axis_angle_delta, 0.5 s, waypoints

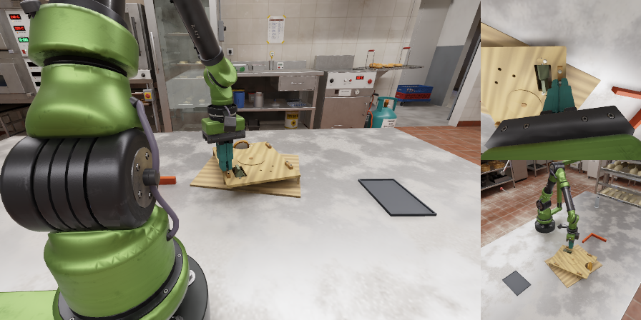R 346 -97 58, 0 -1 -100, -38 92 -1, 5. Camera -174 -122 314, 90 -2 -43, -3 -100 -1

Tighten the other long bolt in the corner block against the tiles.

position: 0.0 -0.4 0.0; rotation: 0.00 0.00 -1.00 44.8; gripper: 0.6
